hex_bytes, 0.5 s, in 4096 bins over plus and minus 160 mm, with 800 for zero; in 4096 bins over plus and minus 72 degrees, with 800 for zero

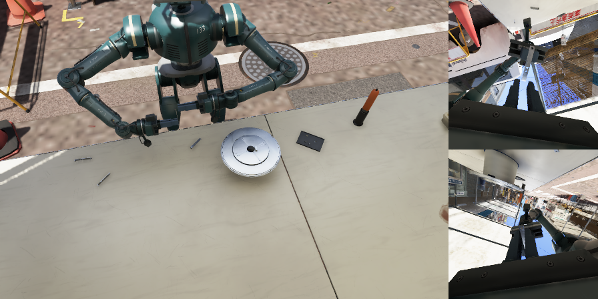R -201 972 803, 98 0 22, -19 50 84, 8. L -176 923 837, -98 0 -21, 19 -50 -85, 16. Base. Camera 1914, 0 83 56, 100 0 0

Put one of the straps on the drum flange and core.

800800800800800800EF281380187E800800800DA5800800800
